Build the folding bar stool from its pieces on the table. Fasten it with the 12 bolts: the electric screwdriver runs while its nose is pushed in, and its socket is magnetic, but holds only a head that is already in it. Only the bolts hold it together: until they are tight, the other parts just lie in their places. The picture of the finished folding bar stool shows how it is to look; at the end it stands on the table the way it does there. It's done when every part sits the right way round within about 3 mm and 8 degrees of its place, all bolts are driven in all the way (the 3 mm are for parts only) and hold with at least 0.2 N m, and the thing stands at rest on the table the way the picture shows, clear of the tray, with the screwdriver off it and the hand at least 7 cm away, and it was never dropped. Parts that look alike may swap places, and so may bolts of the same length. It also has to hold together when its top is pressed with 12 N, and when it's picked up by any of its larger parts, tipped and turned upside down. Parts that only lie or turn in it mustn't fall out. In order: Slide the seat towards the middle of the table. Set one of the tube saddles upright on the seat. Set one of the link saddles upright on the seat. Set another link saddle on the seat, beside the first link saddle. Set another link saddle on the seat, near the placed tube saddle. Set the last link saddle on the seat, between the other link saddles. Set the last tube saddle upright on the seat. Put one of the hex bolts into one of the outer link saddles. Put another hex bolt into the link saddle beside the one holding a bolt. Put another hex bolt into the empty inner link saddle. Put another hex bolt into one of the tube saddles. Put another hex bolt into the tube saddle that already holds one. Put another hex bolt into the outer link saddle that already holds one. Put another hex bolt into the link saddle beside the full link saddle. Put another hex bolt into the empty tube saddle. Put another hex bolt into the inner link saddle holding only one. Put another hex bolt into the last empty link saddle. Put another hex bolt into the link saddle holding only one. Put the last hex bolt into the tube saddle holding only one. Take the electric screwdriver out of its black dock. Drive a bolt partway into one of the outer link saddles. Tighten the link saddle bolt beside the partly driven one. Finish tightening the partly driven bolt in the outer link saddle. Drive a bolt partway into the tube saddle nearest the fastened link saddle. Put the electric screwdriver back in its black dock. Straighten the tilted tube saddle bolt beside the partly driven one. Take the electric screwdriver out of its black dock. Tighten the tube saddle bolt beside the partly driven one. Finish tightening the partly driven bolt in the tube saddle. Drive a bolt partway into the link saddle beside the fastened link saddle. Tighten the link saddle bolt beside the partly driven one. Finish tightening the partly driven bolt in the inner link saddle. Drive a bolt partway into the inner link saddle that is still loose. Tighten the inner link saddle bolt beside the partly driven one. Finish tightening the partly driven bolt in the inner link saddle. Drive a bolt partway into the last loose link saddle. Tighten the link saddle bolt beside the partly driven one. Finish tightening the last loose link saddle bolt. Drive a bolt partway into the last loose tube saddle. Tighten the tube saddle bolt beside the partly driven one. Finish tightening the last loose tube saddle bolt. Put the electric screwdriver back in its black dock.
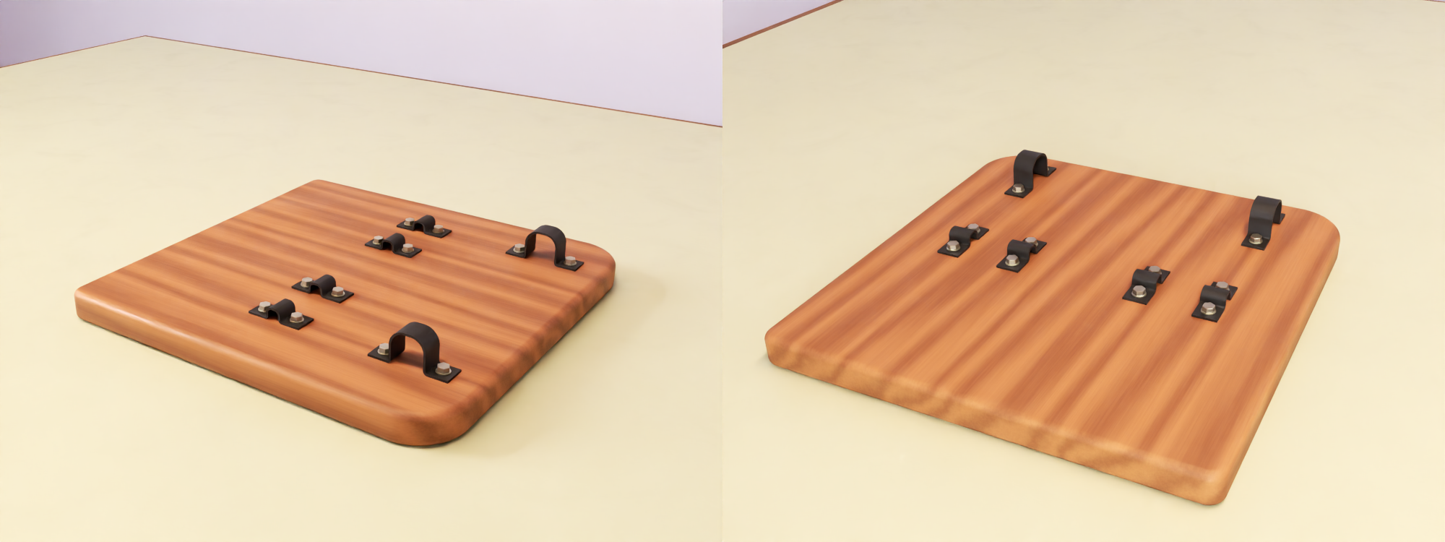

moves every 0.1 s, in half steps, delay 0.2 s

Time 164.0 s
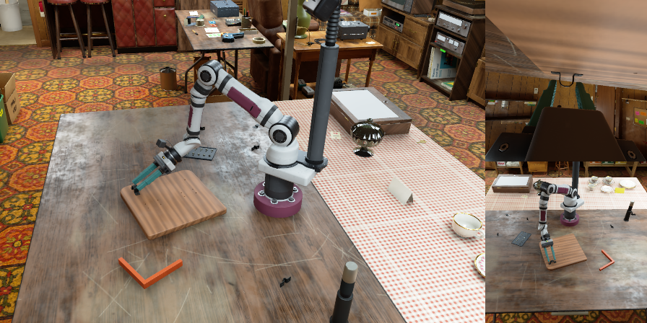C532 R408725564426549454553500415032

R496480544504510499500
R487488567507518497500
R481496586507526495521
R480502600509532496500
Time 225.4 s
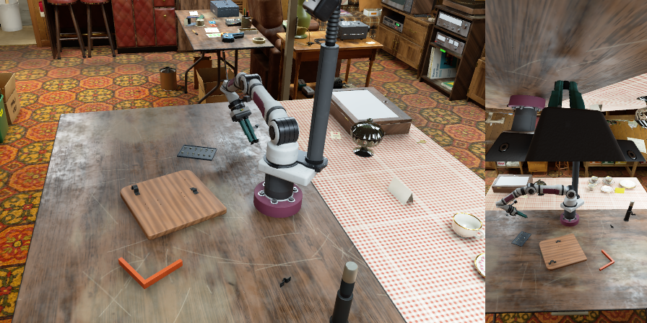C532 R514726652545571446579496561010

R411472468535516471500
R412476464539518474500
R411478456540518476500
R415482449542520478500
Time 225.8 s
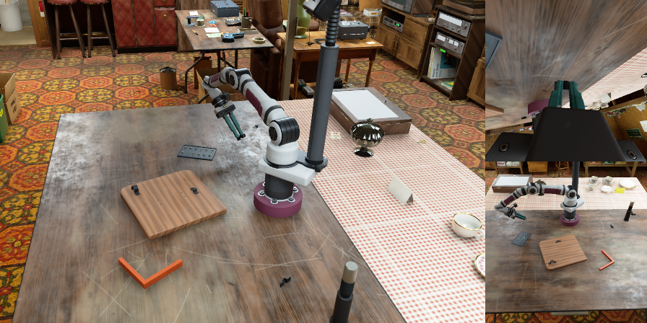C532 R498719648554573457581469549010

R418484443543520481500
R422486438542520485500
R425486432544520487500
R430490429543520489500
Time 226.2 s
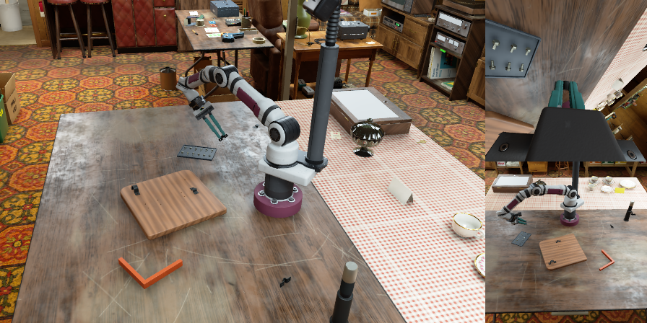C532 R480715638561574473579444524010

R431492423545520491500
R436496418544522493500
R441496413546522496500
R448498411546522498500
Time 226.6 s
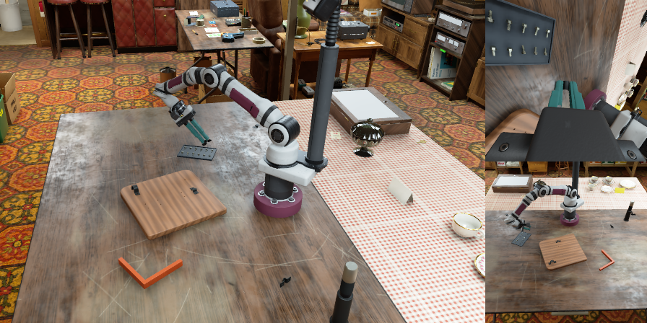C532 R465713623565575489575434493010

R453500408545522500500
R459504405545522502500
R468508401546522504500
R479510399545522508500
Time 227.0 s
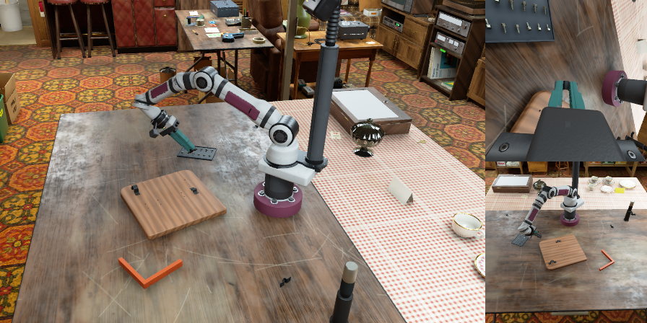C532 R453713604566575505570441460010

R485510399545522510500
R493512400545522512500
R501514400546522512500
R508518406544520514500
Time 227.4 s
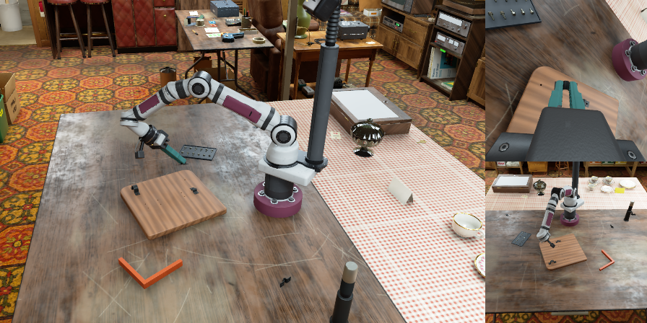C532 R448715584565573521564462433010

R513526415540518515500
R513536439528514512500
R509544469515508507500
R506536489
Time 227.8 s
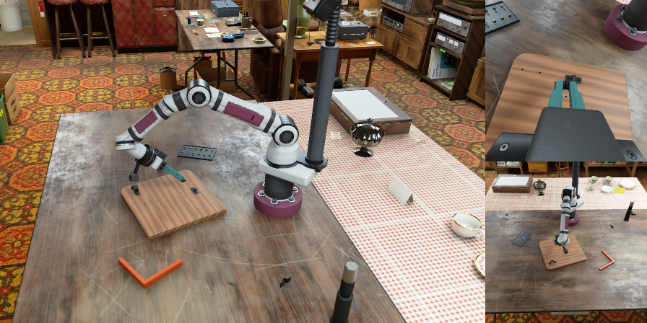C532 R449719564561571536556493417010

R503518497
hold
hold
hold
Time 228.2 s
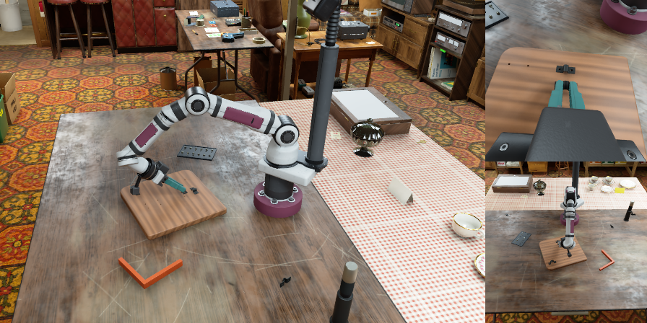C532 R451725560560570538553501415010

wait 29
R500506502
R502516502500502500500
R502522502
R502520502
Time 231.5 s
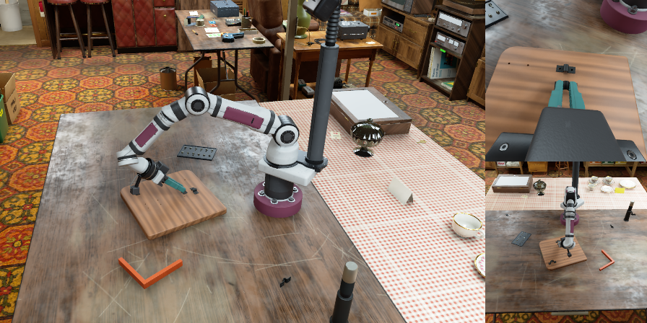C532 R451726560560570538553501415010

R500514502
R500508500
hold
hold
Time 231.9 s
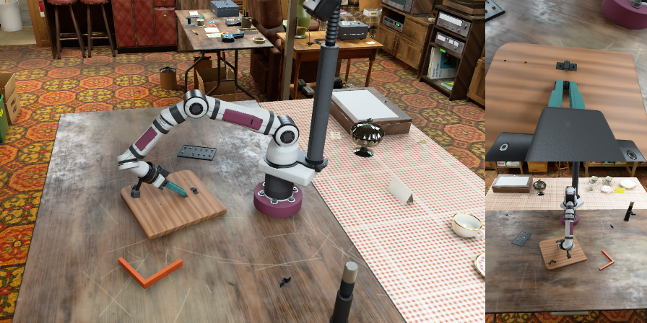C532 R451730561561570538552500415010

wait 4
R498502500
hold
hold
hold
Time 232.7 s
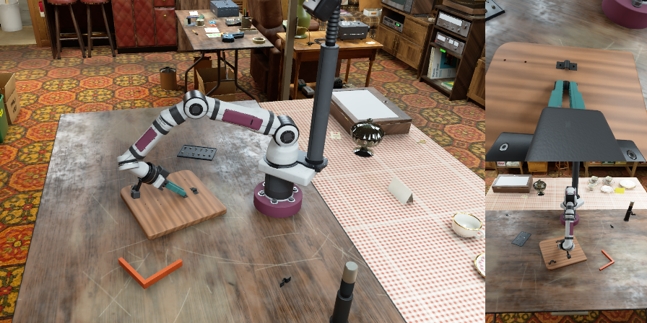C532 R451730561561570538552501415010

hold
hold
R498502500500500500514
R498502500500500500508
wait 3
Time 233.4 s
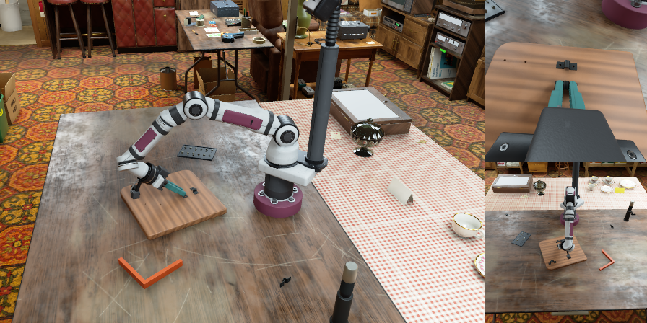C532 R451730561561570538552500415010

hold
hold
hold
hold
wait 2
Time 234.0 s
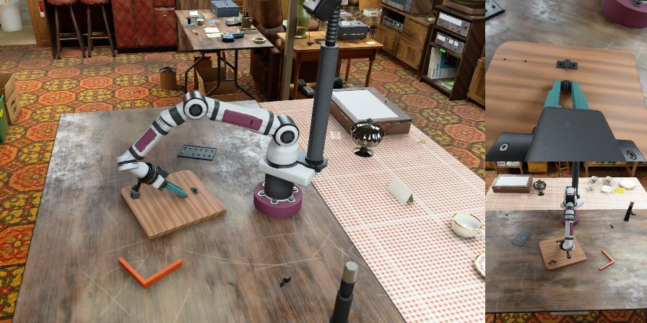C532 R451730561561570538552501415018

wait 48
R498494498
R497486497
R495476487498500502500
R498466473494502501500
R511466451490506500500
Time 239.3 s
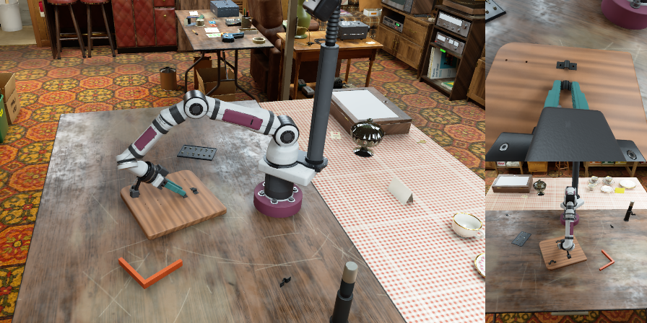C532 R450728560561570538552501415018

R526478426484508500500
R539486408480510500505
R546486402476514499500
R549486398476516499500
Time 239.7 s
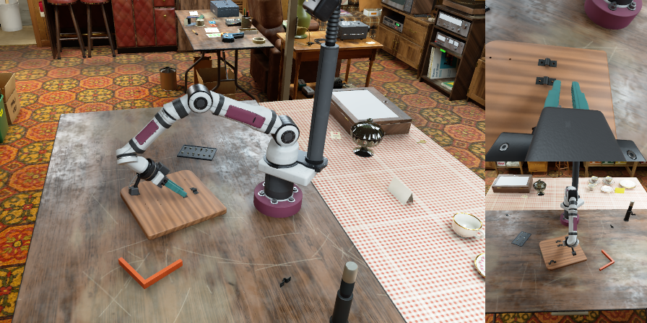C532 R454722548561574529549493413018

R553486397478516497500
R555484399479518495500
R556480402479520495500
R558478404479522493500
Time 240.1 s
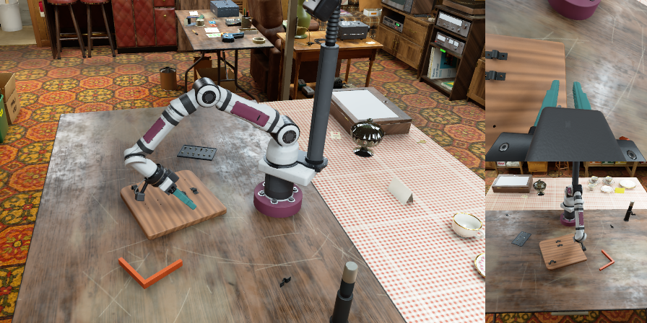C532 R464720526564576511540479411023

R562478405479522493500
R564476405481524492500
R565474410484526490500
R564474412484528490500
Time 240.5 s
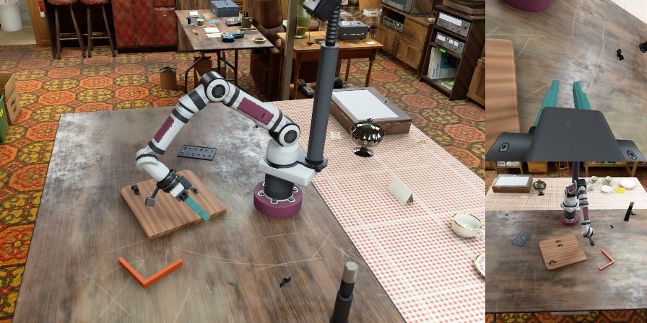C532 R477715506567574491527465410023

R566474412486530489500
R570476413489532485500
R574478416491534484500
R577482419496540481500
